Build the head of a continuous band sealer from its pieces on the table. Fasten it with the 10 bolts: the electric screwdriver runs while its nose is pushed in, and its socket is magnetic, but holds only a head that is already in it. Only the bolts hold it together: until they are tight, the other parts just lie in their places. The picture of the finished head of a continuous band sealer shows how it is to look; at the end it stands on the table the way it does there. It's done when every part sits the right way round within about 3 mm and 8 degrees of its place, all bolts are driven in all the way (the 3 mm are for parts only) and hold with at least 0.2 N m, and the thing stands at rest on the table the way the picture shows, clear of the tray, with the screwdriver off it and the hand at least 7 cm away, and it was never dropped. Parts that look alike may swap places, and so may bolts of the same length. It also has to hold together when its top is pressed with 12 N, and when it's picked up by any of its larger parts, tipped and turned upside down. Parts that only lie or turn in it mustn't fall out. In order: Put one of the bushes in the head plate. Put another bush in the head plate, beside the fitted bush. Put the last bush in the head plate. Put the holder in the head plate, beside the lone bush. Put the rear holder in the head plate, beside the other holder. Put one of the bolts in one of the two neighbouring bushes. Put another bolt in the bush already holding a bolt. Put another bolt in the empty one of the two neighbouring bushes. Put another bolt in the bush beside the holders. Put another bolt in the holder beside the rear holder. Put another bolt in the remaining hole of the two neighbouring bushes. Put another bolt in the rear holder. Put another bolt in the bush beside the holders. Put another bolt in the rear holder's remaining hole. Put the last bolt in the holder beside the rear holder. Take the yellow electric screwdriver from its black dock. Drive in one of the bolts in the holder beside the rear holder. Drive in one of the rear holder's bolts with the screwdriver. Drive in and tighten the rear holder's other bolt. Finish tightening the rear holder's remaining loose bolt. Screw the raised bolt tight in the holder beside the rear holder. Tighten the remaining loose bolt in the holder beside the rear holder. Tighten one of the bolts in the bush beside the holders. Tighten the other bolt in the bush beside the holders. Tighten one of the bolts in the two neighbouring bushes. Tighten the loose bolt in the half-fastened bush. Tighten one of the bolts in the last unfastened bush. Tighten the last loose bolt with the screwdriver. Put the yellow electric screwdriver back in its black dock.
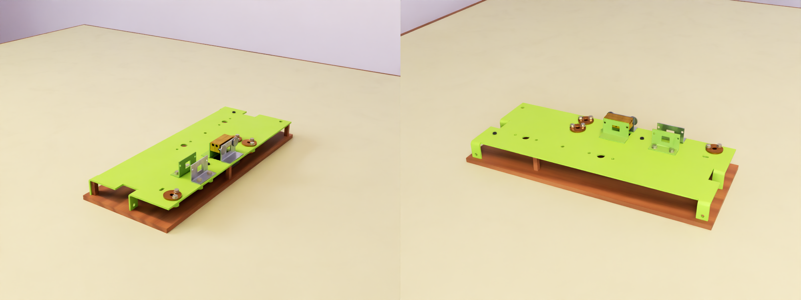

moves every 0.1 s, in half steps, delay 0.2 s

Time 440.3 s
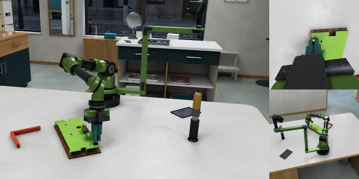C519 R469649513500598482416490447006e426584588

R500506500
R500506500
hold
hold
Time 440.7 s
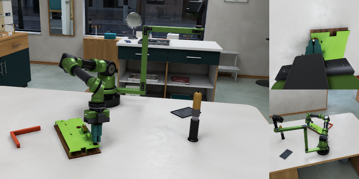C519 R468651513500598481416490447006e426584588

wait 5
R500500500500500500515
R500500500500500500504
hold
R500496500
